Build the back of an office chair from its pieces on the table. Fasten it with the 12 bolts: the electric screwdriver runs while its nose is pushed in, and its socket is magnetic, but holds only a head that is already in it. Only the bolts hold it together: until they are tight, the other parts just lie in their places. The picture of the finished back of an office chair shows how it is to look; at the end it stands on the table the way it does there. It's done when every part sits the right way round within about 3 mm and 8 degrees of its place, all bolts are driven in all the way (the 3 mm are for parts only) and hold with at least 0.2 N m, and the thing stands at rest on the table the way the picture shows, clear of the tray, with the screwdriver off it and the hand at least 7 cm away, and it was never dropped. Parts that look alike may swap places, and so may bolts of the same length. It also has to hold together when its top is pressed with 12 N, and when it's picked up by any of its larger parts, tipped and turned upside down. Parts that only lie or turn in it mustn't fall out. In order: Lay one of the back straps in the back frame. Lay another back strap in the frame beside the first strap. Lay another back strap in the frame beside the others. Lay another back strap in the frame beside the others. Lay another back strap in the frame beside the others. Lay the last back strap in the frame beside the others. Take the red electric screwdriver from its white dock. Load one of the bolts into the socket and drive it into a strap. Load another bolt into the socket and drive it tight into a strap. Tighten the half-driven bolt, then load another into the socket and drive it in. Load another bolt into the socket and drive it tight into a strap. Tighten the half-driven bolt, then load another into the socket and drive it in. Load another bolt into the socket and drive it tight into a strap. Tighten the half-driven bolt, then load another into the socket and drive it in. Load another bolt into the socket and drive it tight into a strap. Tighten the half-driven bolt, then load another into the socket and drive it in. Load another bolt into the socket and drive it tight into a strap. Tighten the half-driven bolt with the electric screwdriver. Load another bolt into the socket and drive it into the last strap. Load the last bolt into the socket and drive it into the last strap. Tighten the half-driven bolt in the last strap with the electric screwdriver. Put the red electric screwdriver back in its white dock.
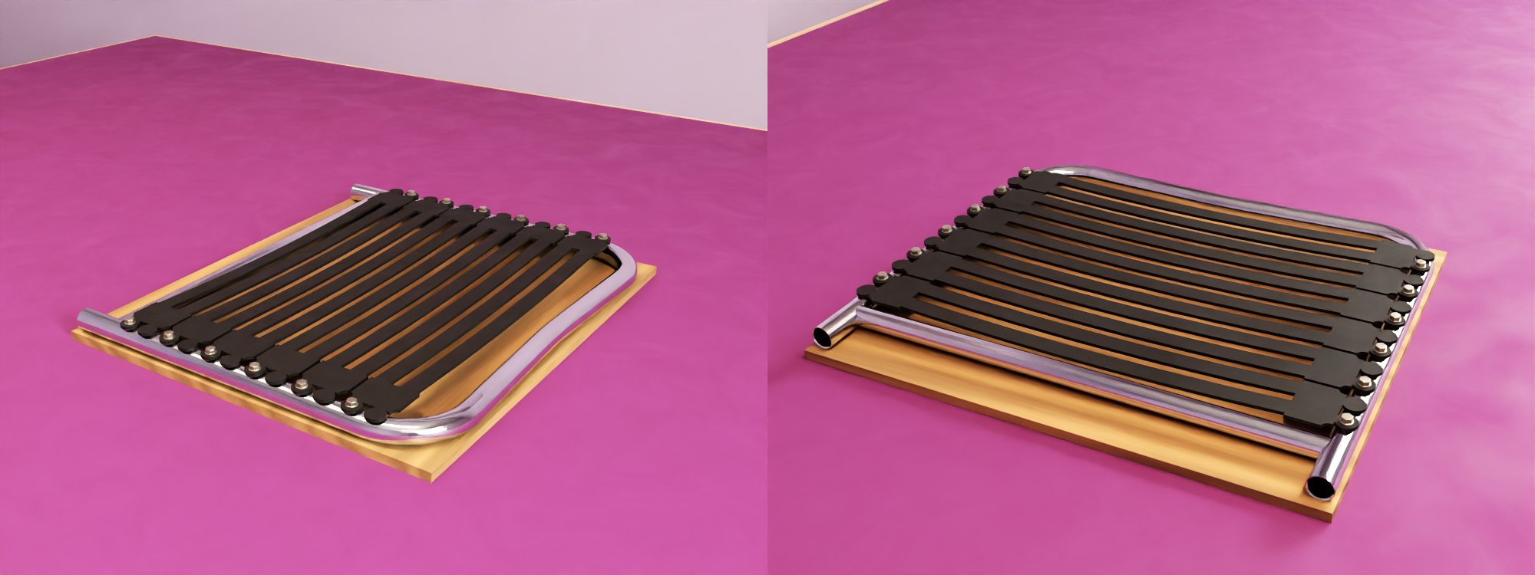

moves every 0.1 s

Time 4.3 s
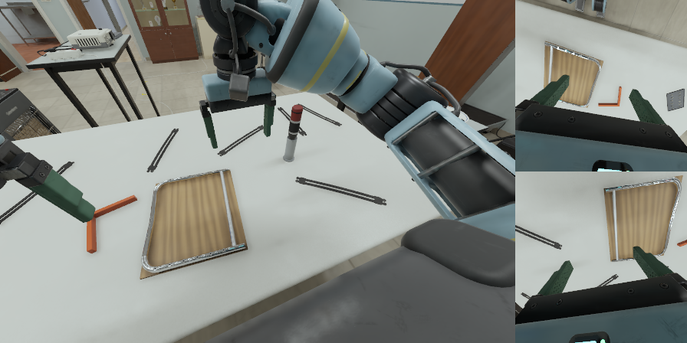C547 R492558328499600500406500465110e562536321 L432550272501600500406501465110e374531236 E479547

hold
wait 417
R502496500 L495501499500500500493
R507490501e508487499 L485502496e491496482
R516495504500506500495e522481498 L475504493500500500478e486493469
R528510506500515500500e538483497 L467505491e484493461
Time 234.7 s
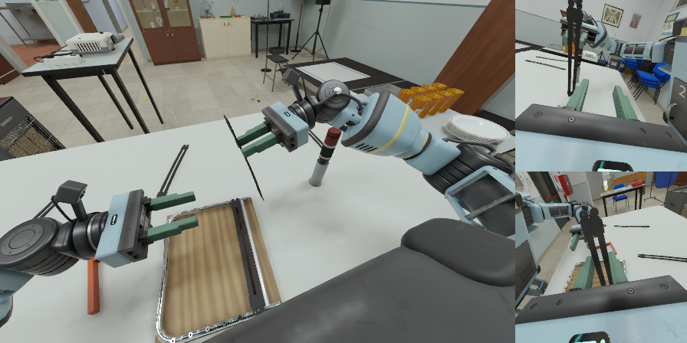C547 R491557317411521461460500591027e607565306 L475569292594502533533498406045e370567218 E479547

R504484455493505516500 L529500512e515517524
R503487461495504512500 L518500507
R502490472497502508500 L508500503
R501495484498501504500 L502500500
R500498493 L500500500
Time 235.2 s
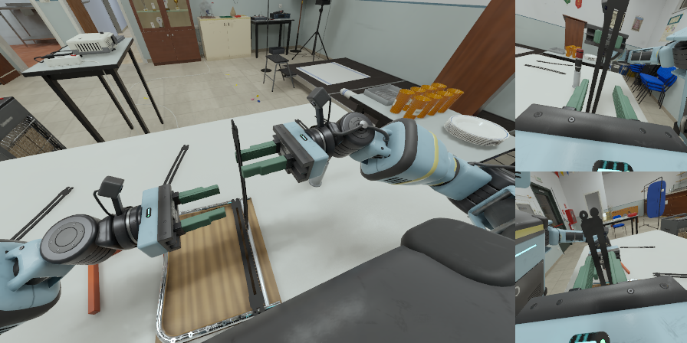C547 R493551300406500466466500594027e616570298 L484569296594500535535499406045e374572226 E479547

hold
hold
hold
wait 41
L504500501500500499496
L513500505e507506511
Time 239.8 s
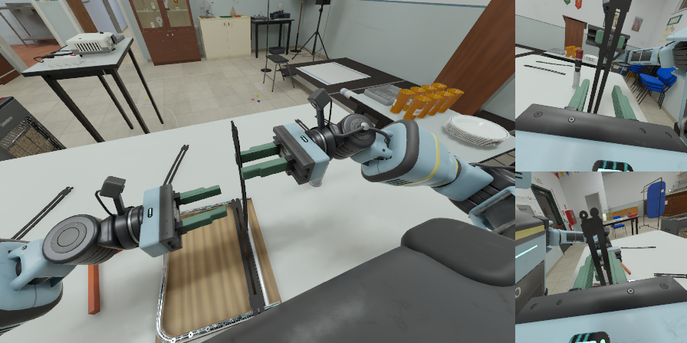C547 R493550300406500466466500594027e616570298 L485569296594500535535499406041e375572227 E479547

L519500508500499499496
R501500500 L519500508
L516500507
L512500505
L509501503
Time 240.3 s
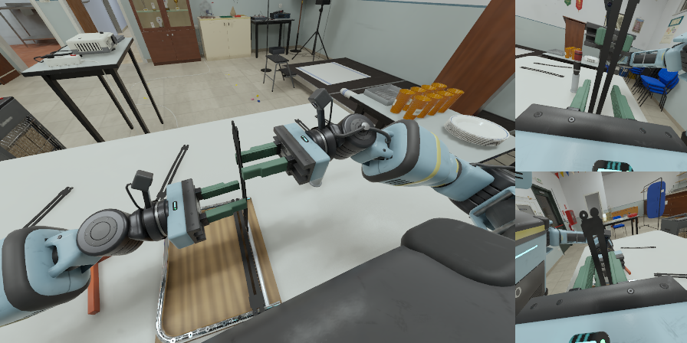C547 R493550299406500466466500594027e616570297 L494569300594499535535499406038e379573235 E479547

hold
hold
L500500500500500500485
hold
hold
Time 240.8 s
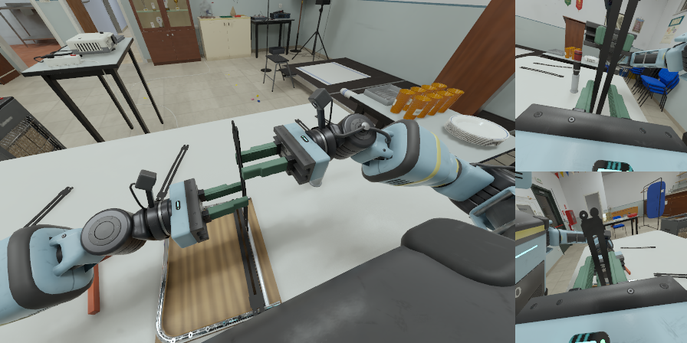C547 R493550300406500466466500594027e616570297 L494569300594499535535499406027e380572236 E479547

hold
hold
L500500500500500500494
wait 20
E504500
E524503
E553506
E580509
E590509
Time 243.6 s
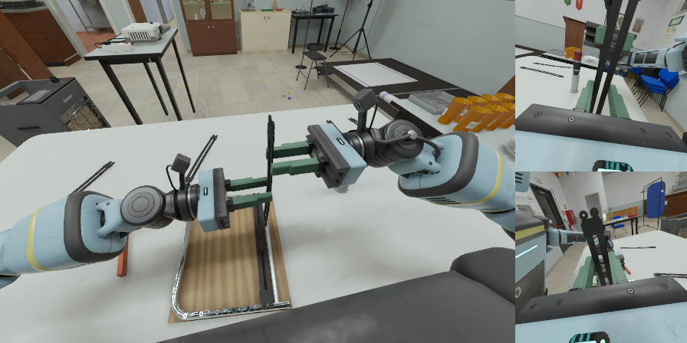C549 R509550300401500488488500599027e629569270 L510569300599499514514499401027e384572263 E492548

E578508
hold
hold
hold
hold
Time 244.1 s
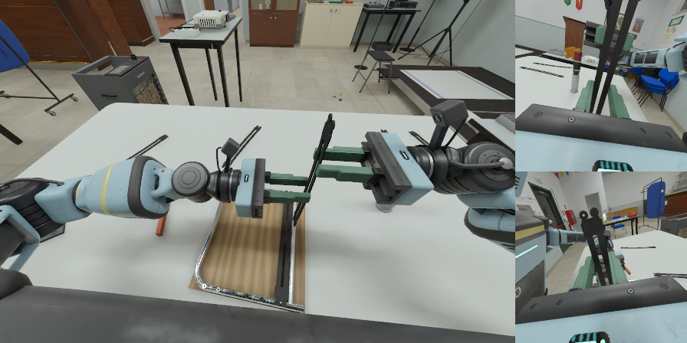C550 R524549296400500510510500600027e634569241 L525568296600499492492499400027e394571288 E505550

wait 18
R500500500500500500519
hold
hold
hold
L500499500
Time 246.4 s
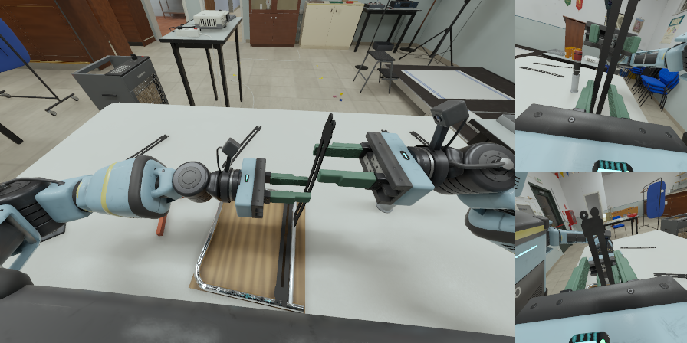C550 R524549296400500510510500600046e634569241 L525568296600499492492499400027e394571288 E505550

R507500499 L499492499501503503500
R518500498 L499481498501508507500
R531500497500499498500 L498470496503514513500e506454518
R540501496500498494500 L497463494505521519500
R542503495499496485500 L489473491507524523500
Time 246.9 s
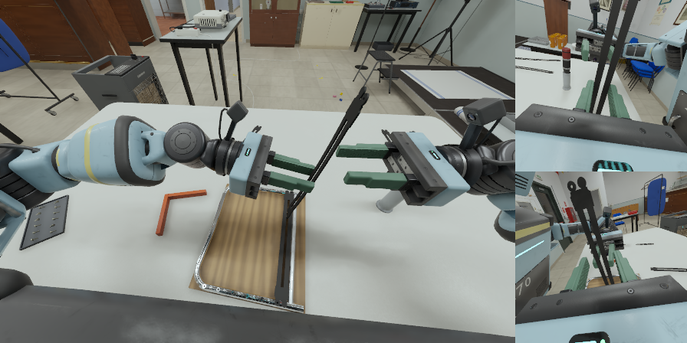C550 R536549295400504508508500600046e639565233 L524557295595517472472500404027e397553295 E505550

R540505494499494475500 L479488488509525523500
R536507495499493469500 L478511489512526522500
R534508496500493467500 L484530493514527521500
R533508497501493467500 L490540497516527520500
R533507497501493466500e495483522 L493542498518527518500
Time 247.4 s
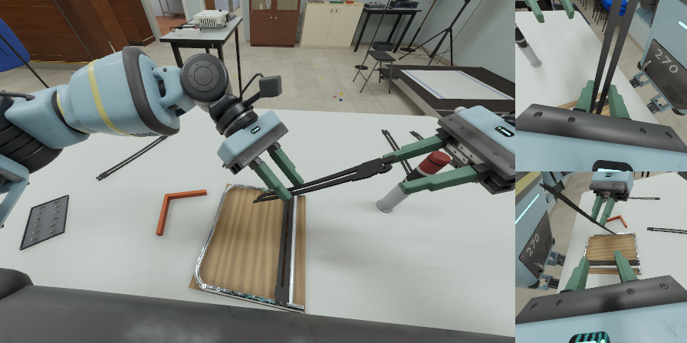C550 R555553292416554497496499600046e641552234 L515564290558559444430501428027e410539301 E505550

R532506497502493466500 L493541499519526516500
R531505498504493467500 L493540501521526514500
R533504498505493467500 L494540503523526512500e533486505
R536503499505493467500e494482516 L495540504524526510500
R537503499505493468500e497476508 L496541504524526507500
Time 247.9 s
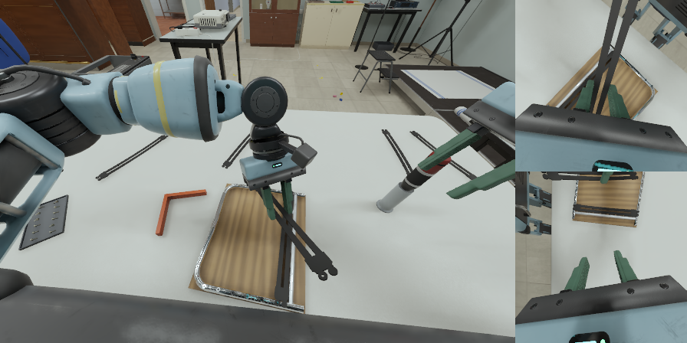C550 R573555291463593494483500599046e638544244 L512585291514590458404501470027e428533304 E505550

R536501499506493471500e500473499 L497542504524525505500
R531500499505494477500e502478494 L498545505524524502500
R524499498504496484500e503485492 L500545505523523500500
R515501499502498491500 L500541504517518499500
L500531503510511499500
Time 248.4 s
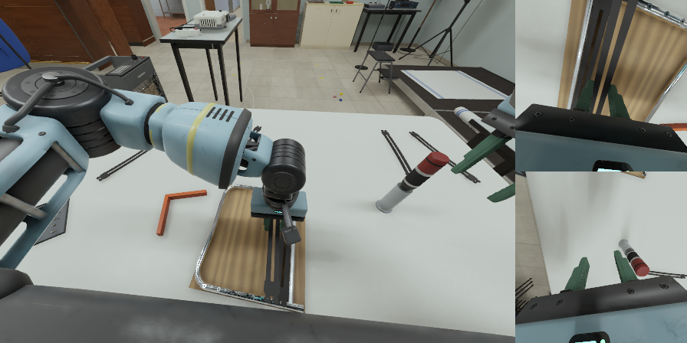C550 R588556290499600500475500597046e638535242 L511610294500600495401500513027e438534305 E505550

L500522501505505499500
L500516500
L500509500
L500504500
R500500500
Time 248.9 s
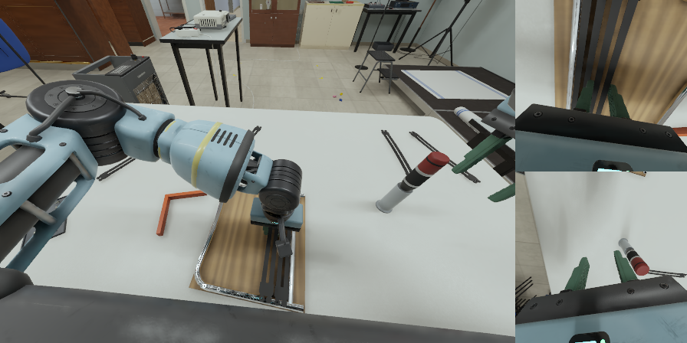C550 R588556290499600500475500597046e638535242 L511617294500600499402500518027e439538305 E505550

hold
hold
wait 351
L501502500500501500500
L501505500
L501506500
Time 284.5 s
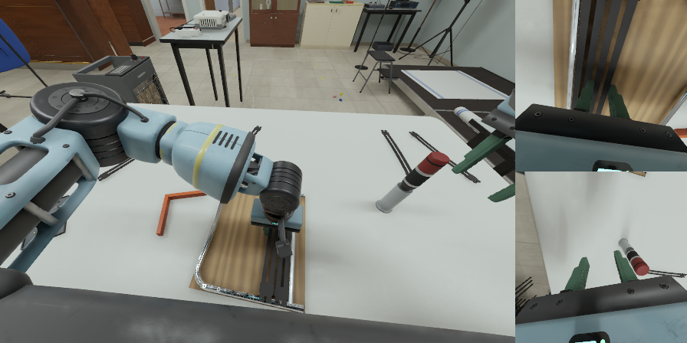C550 R588556290499600500475500597046e638535242 L511619294500600499402500518027e439539305 E505550

L501505500
hold
L500501500500500500515
L500500500500500500505
L500498500
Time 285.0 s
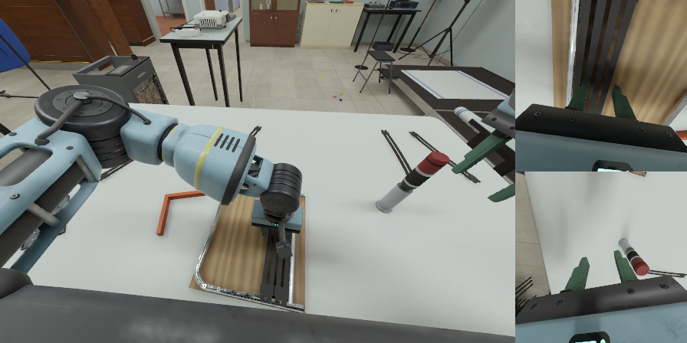C550 R588556290499600500475500597046e638535242 L512620294500600499402500518034e439540305 E505550

L500490500500500500492
L500482500500500500504
L500479500
L500482500
L500490500
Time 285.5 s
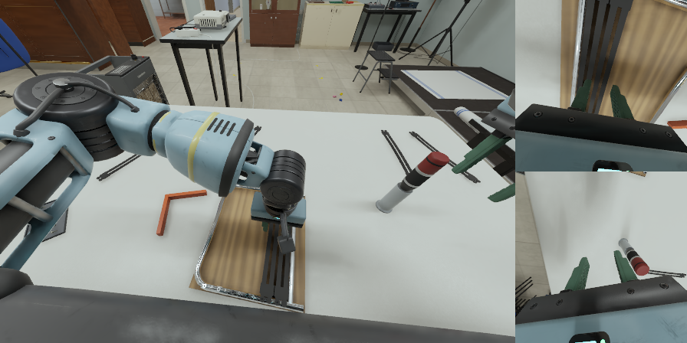C550 R588556290499600500475500597046e638535242 L512611294500600499402500518036e438536305 E505550

hold
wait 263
R500499500 L499500500
R502492503e499494501 L493496501
R504484509e497487503 L483490503
R511486523500496500500e495486507 L473483504
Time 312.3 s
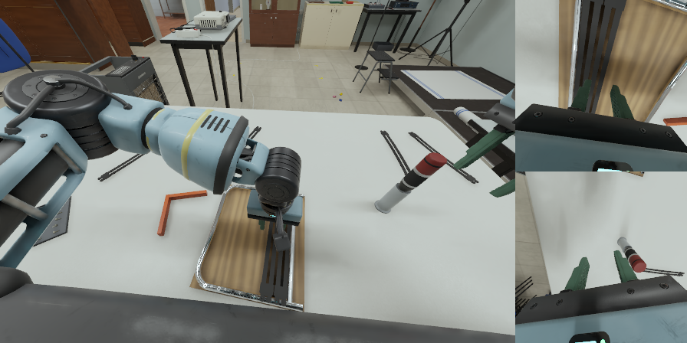C550 R589555292499600500475500597046e638534243 L508610295500600499402500518036e435535305 E505550

R518494537500492500500e493488510 L464479504500500500505e462487496
R523501545500489500500e492487512 L460476505
R525503547501486499500e490485513 L457474504
R524502547502484499500e488480514 L458471506
R525504547501484499500 L457474505
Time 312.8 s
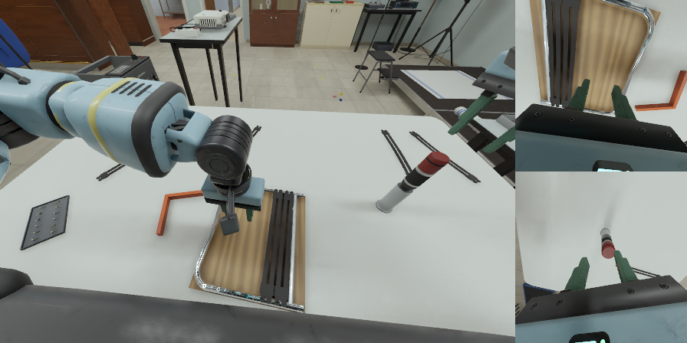C550 R601552314500600499454500589046e633524250 L487596297501600499402501518041e411526300 E505550

R525503549501482500500 L458472506e457485479
R525506548501481500500 L459474505
R524506546501482499500e477495529 L461475505
R522506543501483499500 L462476504
R519514539501483499500 L462476505
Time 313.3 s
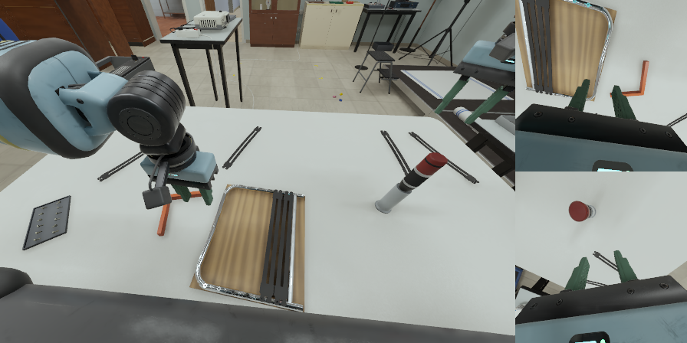C550 R614556339500600500428500570046e621523266 L466583300501600500402501518041e389521288 E505550

R518529534501483499500 L459476505
R514541524501483499500 L458474506500500501505
R507550512501484500500 L459474505
R502552504501486500500 L459474505
R501549501500488500500 L458474505500500500500
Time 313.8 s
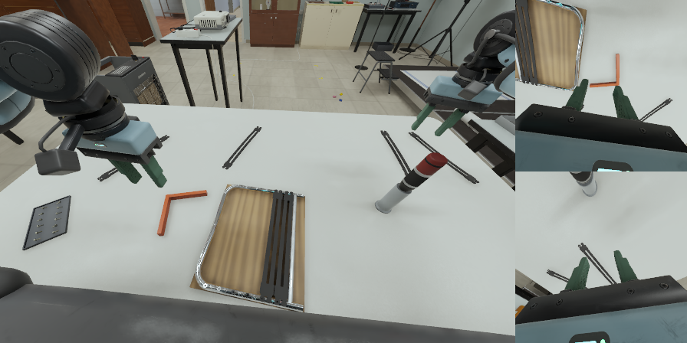C550 R619577350500600500411500546046e616532273 L443569303501600500402501519046e373522273 E505550

R500540501500491500500 L459475505
R499529501501494500500 L461476504
R500516500 L469481503500500501503
R501507499500499500500 L479487503
L489493502500500501495
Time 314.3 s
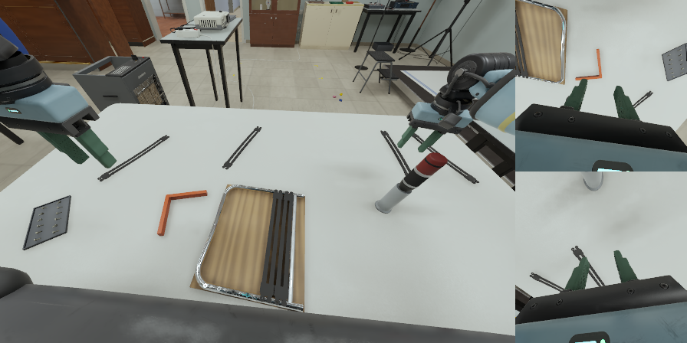C550 R620591350500600501407500537046e618539272 L425558305501600500402501519049e365524262 E505550

L495497501
hold
hold
hold
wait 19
B500497502
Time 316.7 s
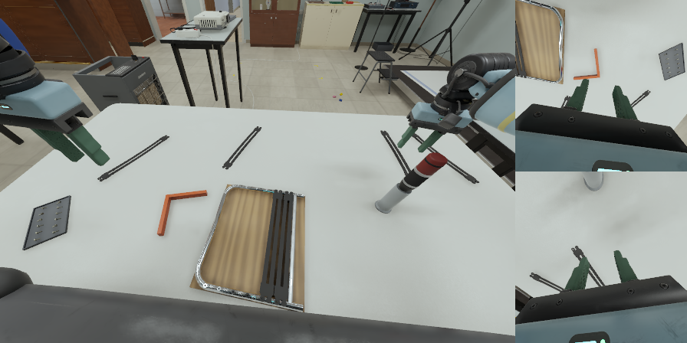C550 R620591350500600500407500537046e618539272 L424557305500600500402500519044e365524262 E505550

B500492504
B499488507
B499484509
R500500500 B499479511
B499476513
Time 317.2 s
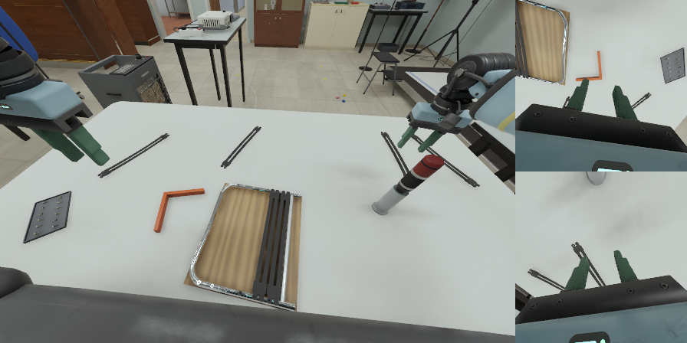C550 R620591350500600501407500537046e618539272 L424557306501600500402501519044e365524262 E505550

B499473514
B500470516
B500467518
B499465519
B499463520
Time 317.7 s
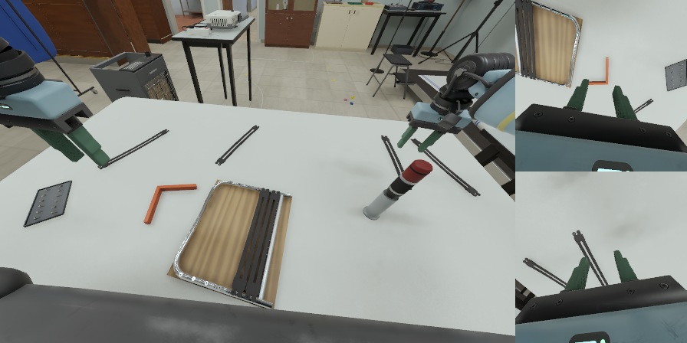C550 R619591350500600500407500537046e618539272 L424557305500600500402500519044e365524262 E505550

B499462520
B499462520
B499462520
B499463520
B499464520
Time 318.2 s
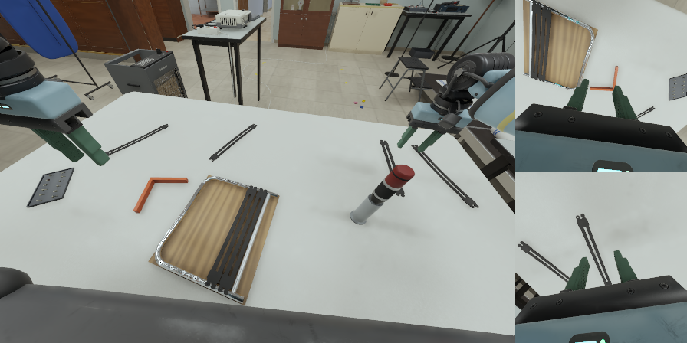C550 R619591350500600500407500537046e618539272 L424557305500600500402500519044e364524262 E505550

B499465520
B499467518
B499469516
B499473515
B499476514
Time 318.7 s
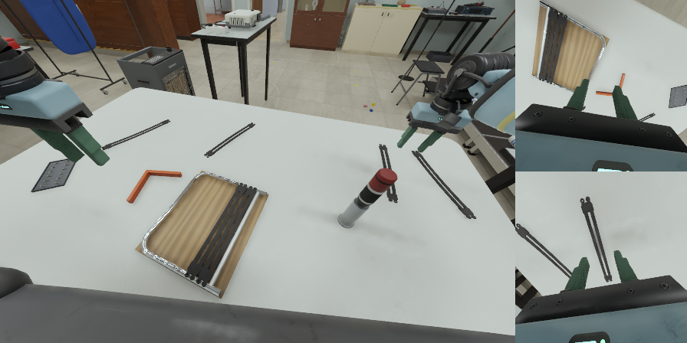C550 R619591350500600500407500537046e617539272 L424557305500600500402500519044e364524262 E505550

B499479511
B499483508
B500488507
B500492505
hold
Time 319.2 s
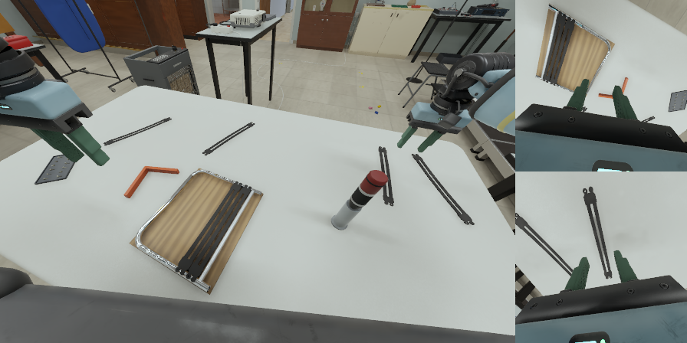C550 R619591350500600500407500537046e617539272 L424557305500600500402500519044e364524262 E505550

hold
hold
hold
hold
hold
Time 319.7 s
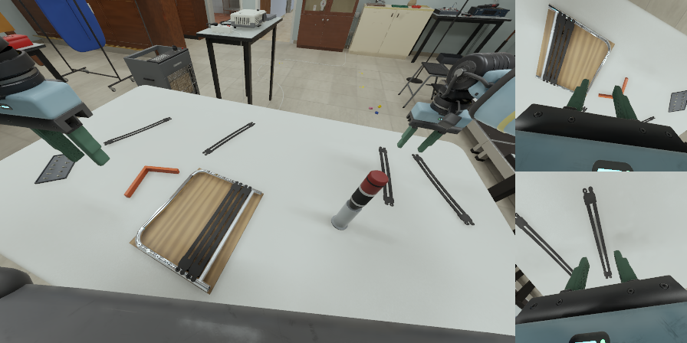C550 R619591350500600500407500537046e618539272 L424557305500600500402500519044e365524262 E505550

hold
hold
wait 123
R500507500
R501519499
R502533497
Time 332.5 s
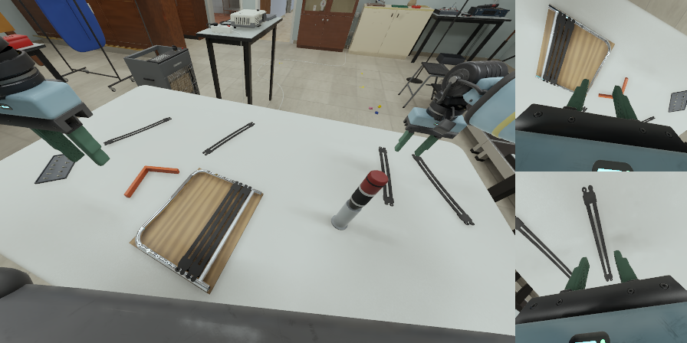C550 R620596349500600500407500537046e618540272 L424557306500600500402500519044e365524262 E505550

R502543497
R502546497500501500500
R501543498
R500534499
R500526499
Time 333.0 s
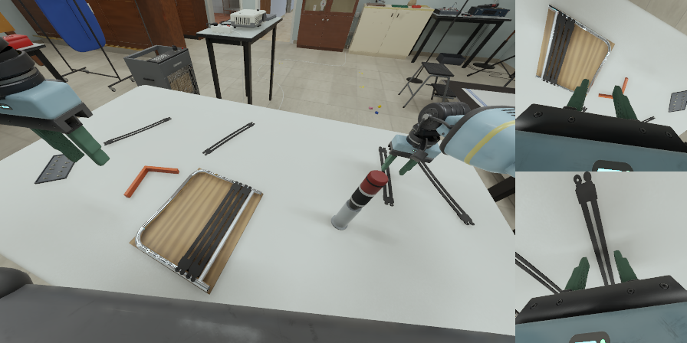C550 R620618348500600500407500537046e618550272 L424557305500600500402500519044e365524262 E505550

R500518499
R500516499
R500511500
hold
hold
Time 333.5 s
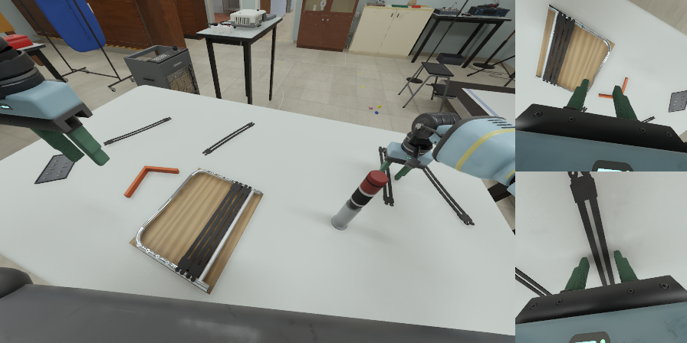C550 R620624348500600500407500537046e617554272 L424557305500600500402500519044e365524262 E505550

hold
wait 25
R500501500500500500492
R500503500
R499504500
R499504500
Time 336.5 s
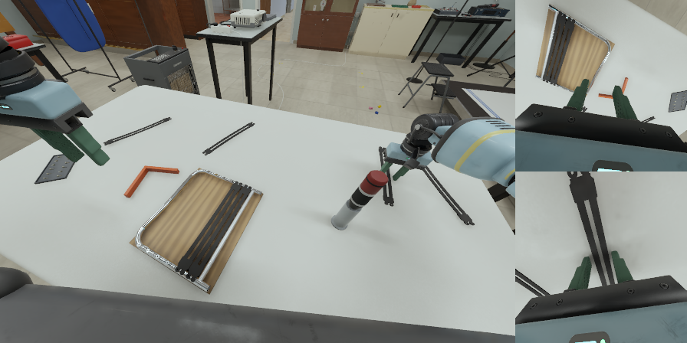C550 R620625348500600500407500537038e617554272 L424557305500600500402500519044e365524262 E505550

R500504500
R500504500
R500504500
R500504500
R500500500
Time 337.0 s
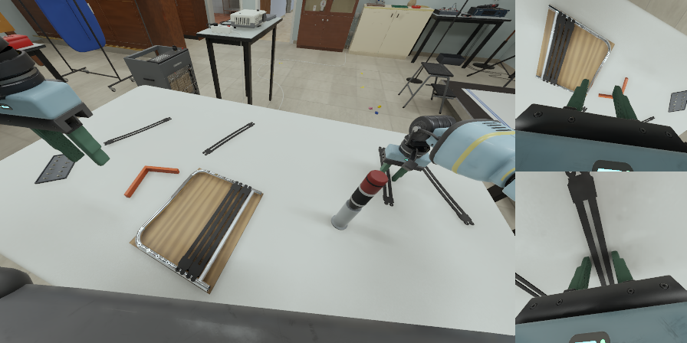C550 R620626348500600500407500537038e616555272 L424557306500600500402500519044e365524262 E505550

hold
hold
hold
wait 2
R500500500500500500485
hold
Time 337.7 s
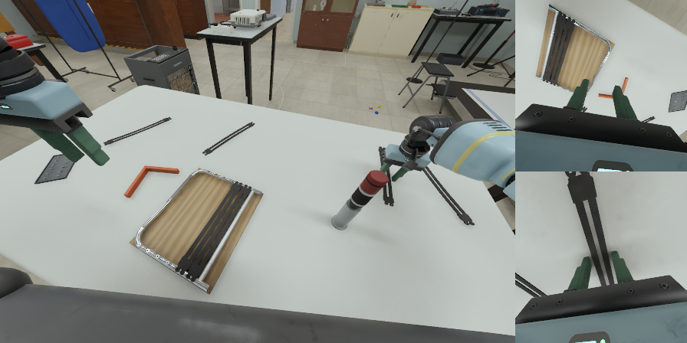C550 R620626348500600500407500537037e616555272 L424557305500600500402500519044e365524262 E505550

hold
hold
hold
R500500501500500500494
hold
hold
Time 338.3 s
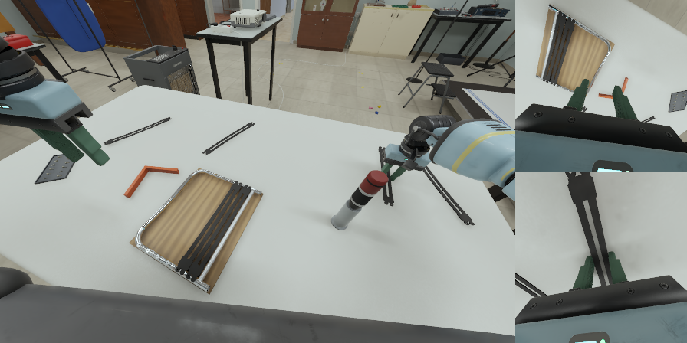C550 R620626348500600500407500537027e616555272 L424557305500600500402500519044e365524262 E505550

hold
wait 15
R500496500 L504499501498498500500
R500485500 L515498503494494501500
R500471500 L527497506489488501500
R500459499497502501500 L537496507483482501500
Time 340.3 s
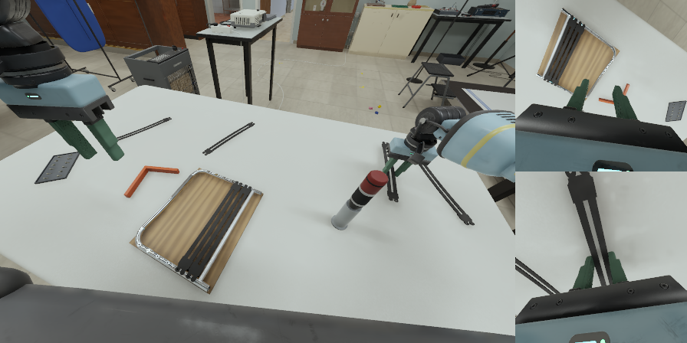C550 R620617348500600500407500538027e618552271 L432556307500599488400501506044e370522269 E505550

R500451499494505503500 L541495507478477500500
R498446498490508505500 L542495507475474497500e534491533
R496450496488510505500 L538495507477475495500
R492459495489510505500 L530495505482480495500
R489467495490510506500 L525496504485483494500
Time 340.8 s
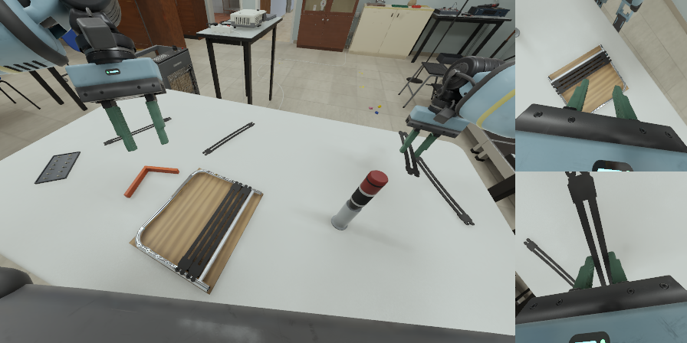C550 R618592346489598484415500552027e610541278 L452553310518586453407500464044e386518284 E505550

R488472496490509506500 L522496503487485494500
R488479496492507505500 L517497503490488495500
R488488496495504503500 L511498503494492496500
R490493496496503502500 L509499502496494497500
R491493496496504503500 L509498501496495497500
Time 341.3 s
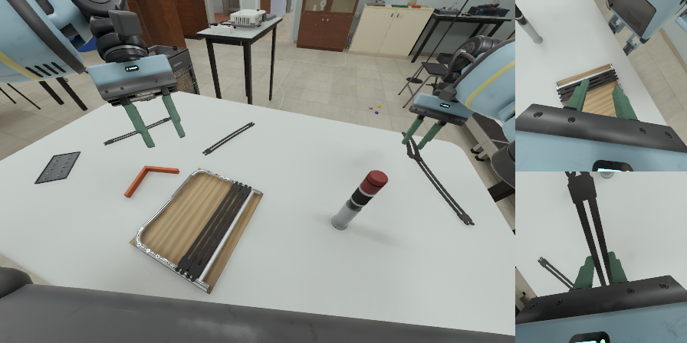C550 R612583344480594474421500561027e597537286 L460552312534577445415500448044e388521287 E505550

R489493497496504503500 L507498502496495497500
R489494497497504503500e498498501 L507499502496494497500
R489494497496503503500 L508499502496494497500
R491495496496503503500e498498501 L509498501495494497500e500501500
R489494496496504503500e496497501 L508498502495494497500
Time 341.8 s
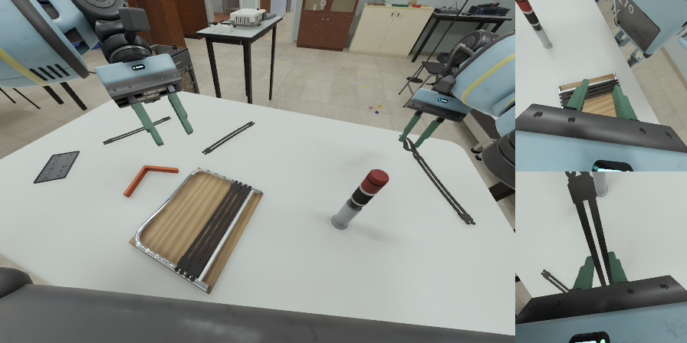C550 R606580342473591469425500566027e594537287 L464550313544570443421500439044e388523288 E505550

R486488497496506504500e500492499 L511496503495492495504
R478490494493508507500e507493497 L517500505492489493500e498514502
R472486493491510510500 L521496507491486490497e497522503
R469485492490512512500 L523496508490484489500e495526501
R460481490488515515500e525487487 L530494510488480485500e493533499
